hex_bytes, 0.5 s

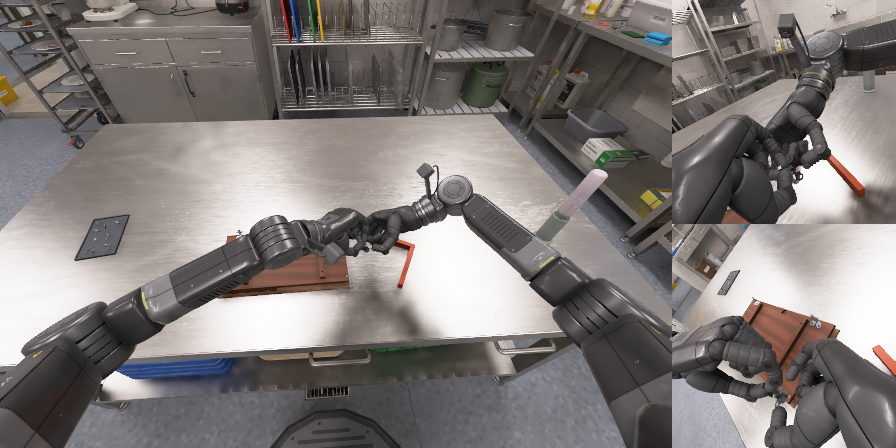R 66 491 367, -61 36 -71, -59 40 71, 19, tips 17 23 107, 17 71 108, 6 44 74, -10 40 66, -21 39 59. L 62 480 372, 53 85 8, -45 36 -82, 0, tips 17 -37 106, 19 -52 108, 6 -45 63, -10 -43 56, -22 -41 51. Base. Camera 600, 0 74 67, 100 0 0

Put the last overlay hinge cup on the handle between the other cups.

7A36C85BC80A82D7EECC28008008008008008008008008008008008008008008007FB7FF800800800800FFF7F580880F800800800800800800800800800800800800800800800
